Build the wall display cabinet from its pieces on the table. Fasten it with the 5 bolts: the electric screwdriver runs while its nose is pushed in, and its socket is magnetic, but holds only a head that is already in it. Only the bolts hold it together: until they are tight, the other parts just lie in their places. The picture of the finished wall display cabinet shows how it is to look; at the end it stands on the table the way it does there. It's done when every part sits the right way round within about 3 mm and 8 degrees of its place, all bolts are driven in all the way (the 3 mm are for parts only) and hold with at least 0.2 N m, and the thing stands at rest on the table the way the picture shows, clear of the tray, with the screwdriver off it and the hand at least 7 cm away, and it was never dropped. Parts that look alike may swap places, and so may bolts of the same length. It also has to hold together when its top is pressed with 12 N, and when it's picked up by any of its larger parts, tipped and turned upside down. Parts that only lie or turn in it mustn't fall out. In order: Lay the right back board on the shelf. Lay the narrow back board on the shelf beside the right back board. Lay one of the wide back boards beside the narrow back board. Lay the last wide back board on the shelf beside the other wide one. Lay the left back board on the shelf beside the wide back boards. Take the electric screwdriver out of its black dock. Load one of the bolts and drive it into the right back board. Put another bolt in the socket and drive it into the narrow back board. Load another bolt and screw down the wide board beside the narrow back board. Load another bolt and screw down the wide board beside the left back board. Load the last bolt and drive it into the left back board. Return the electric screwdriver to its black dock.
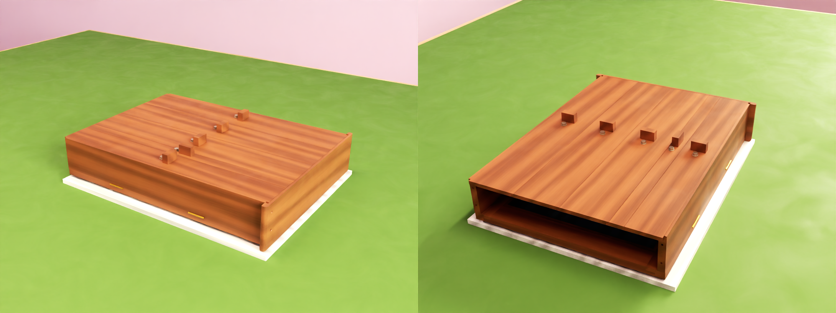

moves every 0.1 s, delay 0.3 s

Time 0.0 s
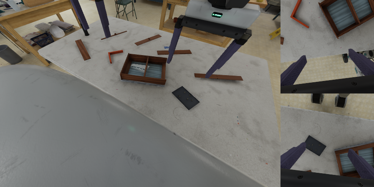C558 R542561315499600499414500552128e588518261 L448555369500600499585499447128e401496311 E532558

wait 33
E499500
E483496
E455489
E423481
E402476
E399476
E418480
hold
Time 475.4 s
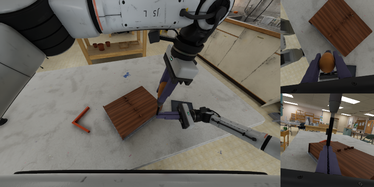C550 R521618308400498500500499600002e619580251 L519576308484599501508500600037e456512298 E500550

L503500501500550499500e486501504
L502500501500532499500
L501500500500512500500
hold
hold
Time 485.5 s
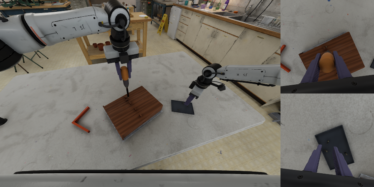C550 R580636344497600503437500422034e613533282 L478584347496599515594499534037e418523299 E500550

hold
hold
hold
hold
L500499500
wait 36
R500501500500500500483 L501500499
R500503500500502500500 L502503497
R500506500500504500476 L502505496
R501510500500507500500 L500505497
R501513500500508500500 L499505499
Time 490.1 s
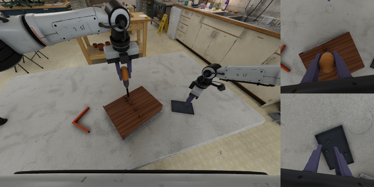C550 R580636344497600503438500422034e613533282 L478584347496599515594499534037e418523299 E500550

R501512500500507500500 L500505500
R501509501500504500500 L500504500
R501507500500502500500 L499502501
R500506499 L498499501
R499504500 L500499499
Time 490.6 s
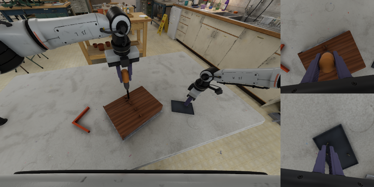C550 R581641344498600503429500430009e612536284 L478587346496599515594499534037e417524299 E500550

L502498496
R500501500 L503499498
R500501500500500500491 L503499502
L499499503
L496499500
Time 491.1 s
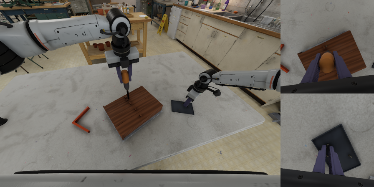C550 R581644344498600503428500431009e611537284 L478588345495599515594499534037e417525299 E500550

L498499498
L502499497
L504499500
L502499503
L498499502
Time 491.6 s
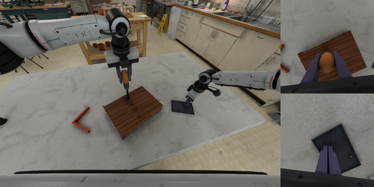C550 R581644344498600503428500431002e611537284 L478588346496599515594499534037e417525299 E500550

L496499499
L500499497
L504500497
L503500500
L500501502
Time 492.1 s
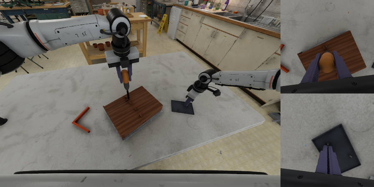C550 R581644344498600503428500431002e611537284 L478588346496599515594499534037e417525299 E500550

hold
hold
hold
hold
hold
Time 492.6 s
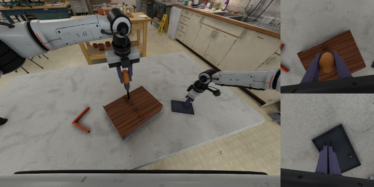C550 R581644344498600503428500431002e611537285 L479588346496599514594499534037e418525300 E500550

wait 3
L500500501
L500498501
L500497501
L500498501
L501499501
L502499502
L500499501
L497499499
